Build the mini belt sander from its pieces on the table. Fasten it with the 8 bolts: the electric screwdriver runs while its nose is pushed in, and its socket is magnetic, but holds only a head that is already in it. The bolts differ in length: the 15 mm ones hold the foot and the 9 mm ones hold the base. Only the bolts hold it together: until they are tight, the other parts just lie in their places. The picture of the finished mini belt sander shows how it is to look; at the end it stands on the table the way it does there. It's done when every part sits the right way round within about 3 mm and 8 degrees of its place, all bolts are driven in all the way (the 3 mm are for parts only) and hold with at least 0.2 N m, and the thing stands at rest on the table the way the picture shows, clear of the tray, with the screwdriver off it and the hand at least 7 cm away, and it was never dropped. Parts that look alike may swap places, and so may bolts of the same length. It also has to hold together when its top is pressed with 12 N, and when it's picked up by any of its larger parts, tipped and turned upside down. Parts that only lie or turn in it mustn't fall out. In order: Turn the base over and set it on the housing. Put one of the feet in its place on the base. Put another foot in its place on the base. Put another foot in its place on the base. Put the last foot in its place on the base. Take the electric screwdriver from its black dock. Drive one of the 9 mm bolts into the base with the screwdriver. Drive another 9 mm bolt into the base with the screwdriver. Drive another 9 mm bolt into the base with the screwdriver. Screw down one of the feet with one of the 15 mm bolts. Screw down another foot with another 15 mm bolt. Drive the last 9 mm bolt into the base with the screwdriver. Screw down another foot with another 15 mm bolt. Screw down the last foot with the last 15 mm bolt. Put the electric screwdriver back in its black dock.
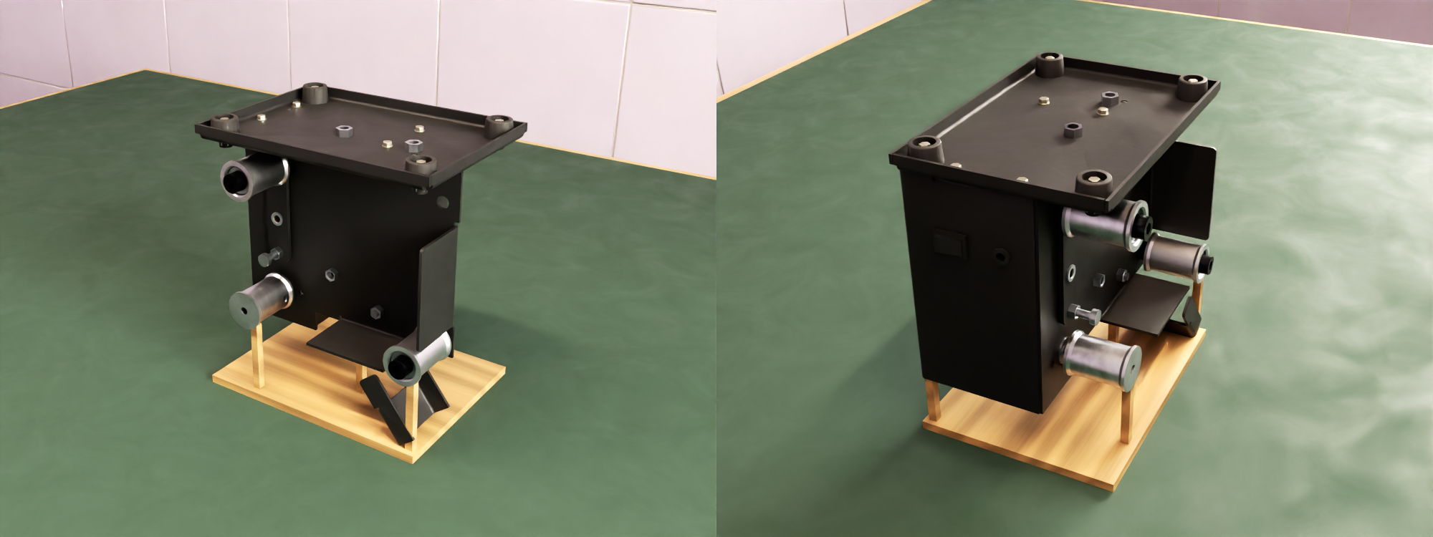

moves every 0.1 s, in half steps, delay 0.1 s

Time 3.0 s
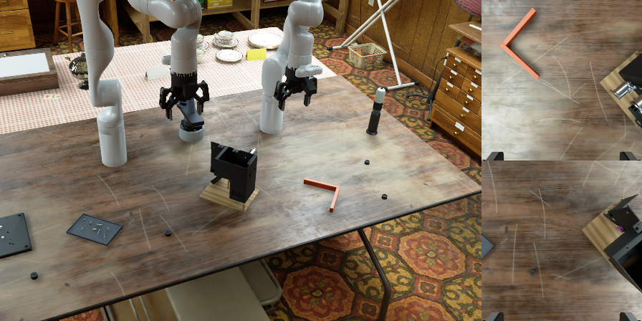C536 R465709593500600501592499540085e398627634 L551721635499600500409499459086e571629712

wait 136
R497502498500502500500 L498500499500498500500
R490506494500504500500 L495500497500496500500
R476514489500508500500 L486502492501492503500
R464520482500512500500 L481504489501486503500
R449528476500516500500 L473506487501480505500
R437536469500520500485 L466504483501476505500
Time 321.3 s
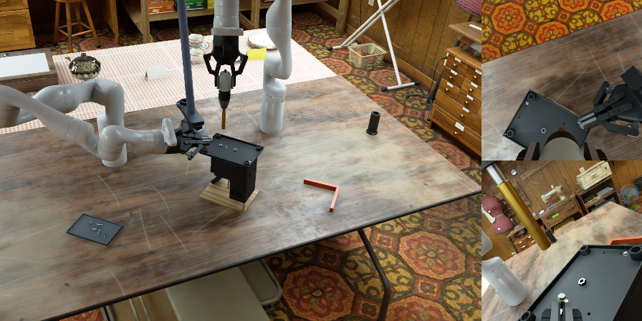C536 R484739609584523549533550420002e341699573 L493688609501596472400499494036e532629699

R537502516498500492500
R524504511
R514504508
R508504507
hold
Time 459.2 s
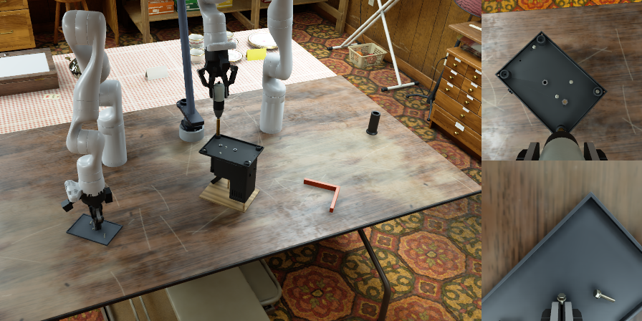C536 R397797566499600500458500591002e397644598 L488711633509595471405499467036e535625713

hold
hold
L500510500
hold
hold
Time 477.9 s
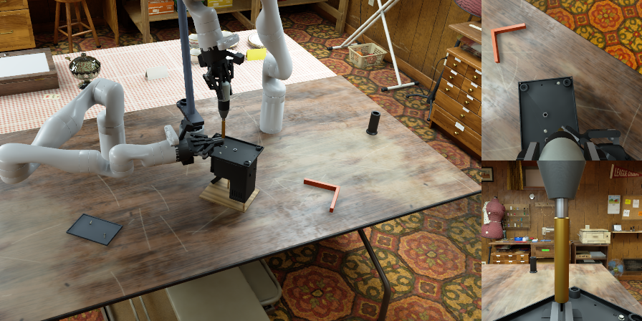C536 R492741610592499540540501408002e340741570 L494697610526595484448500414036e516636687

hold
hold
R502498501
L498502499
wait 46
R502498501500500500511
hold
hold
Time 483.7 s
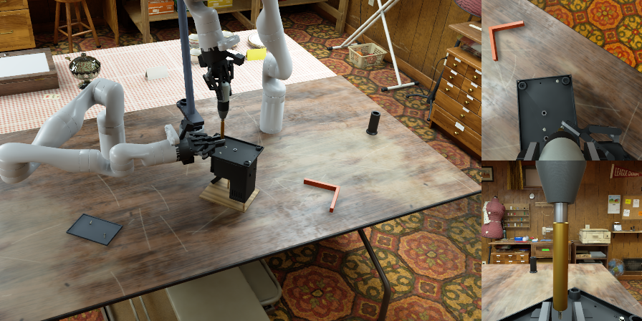C536 R492741611592499540540501408017e340740570 L494698609525596484448499415036e516636687

R482498492 L502496501
R472498489 L502492501
R463498479497500501500 L500490500
R453498473494498503500 L500488500500504500500
R446500469487498506491 L500490500500510500500
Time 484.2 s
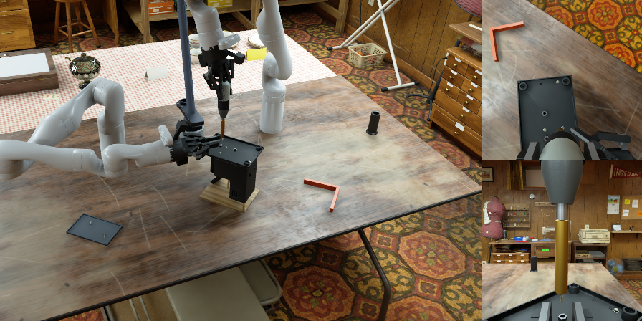C536 R485741608592500540540500408017e331737575 L494696609525595484448499415036e517636687

R442504465478498510500e452422532 L500490500500516500500
R440514464471496515500 L500492500500524500500
R440524459464494519500 L500496500500530500500
R439532461460492521500 L503498499500534500500
R438538460458490522500 L509500500500532500500
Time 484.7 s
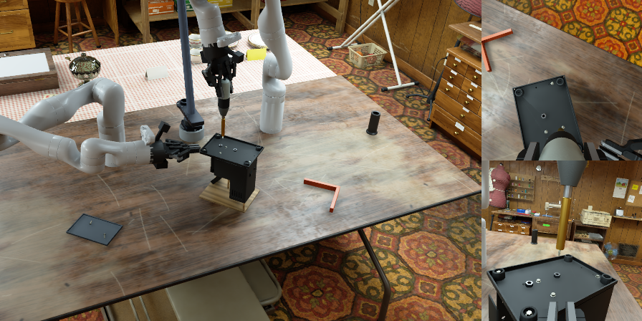C536 R470744598589520540544484411006e321716584 L493695609521596480432500427036e521633691

R438542460455488523500 L521506500499528502500
R439544458457486524500 L533510498499524502500
R440546456458484525500 L543514497500522500500
R441548455458482525500 L546516496500520500500
R440548456460482526500 L546518496500520500500
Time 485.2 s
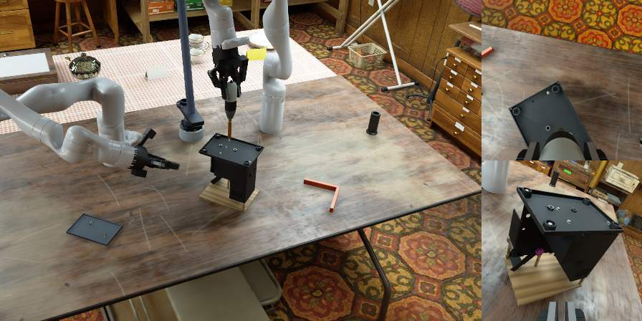C536 R454755587578551536558462428006e320698590 L501698609516595475416499445036e530629698

R439548458460480526500 L549516495500518500500
R437548457462478527500 L551518495500518500500
R437548457464476528500 L552518497500518500500
R439546458466474527500 L547518499500518500500
R437544457468472528500 L539516499500514500500
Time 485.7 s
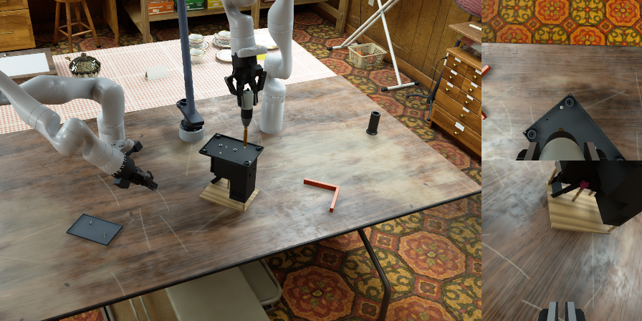C536 R437767576558577527578457455006e324686592 L513704608511595472408499460036e537627704

R436546459467472530500 L529510498500510500500
R436546459469472531500 L520506497500508500500
R435546461472470530500 L512502500
R437542457473470531500
R439542458475468532500 L500496500
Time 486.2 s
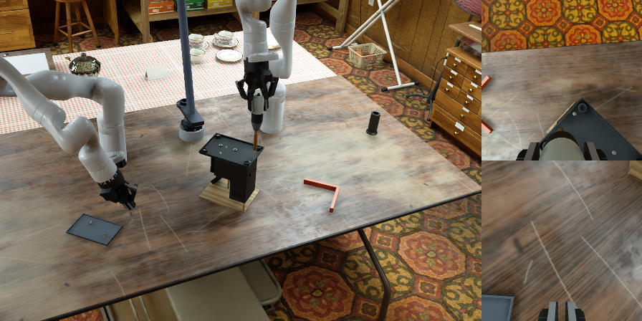C536 R420779566531594516595471487006e331679591 L519707608509596472406499467036e539626705

R442544460478468531500
R447540463481472529500
R456532468483476525500
R466522474486482520500
R479516484490488513500
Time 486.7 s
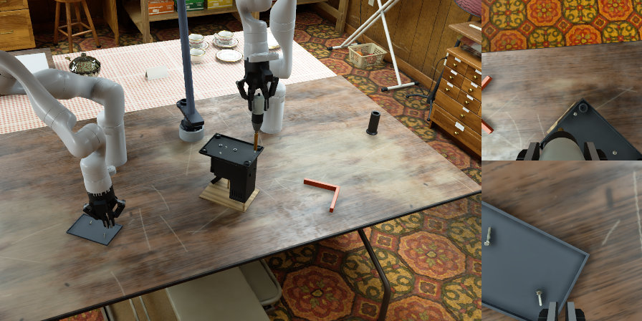C536 R407789556506600504599494514006e339675587 L519706608509595472406499467036e538626705

R489508491495494509500
hold
R498500499
hold
hold
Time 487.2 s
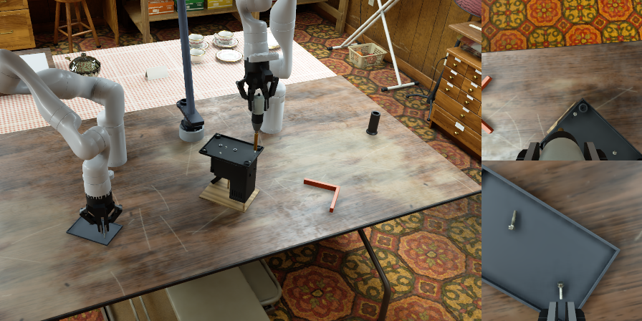C536 R404790555500600501598499518006e341674586 L519707608509595472406499467036e539626705

L500498500
hold
hold
hold
hold
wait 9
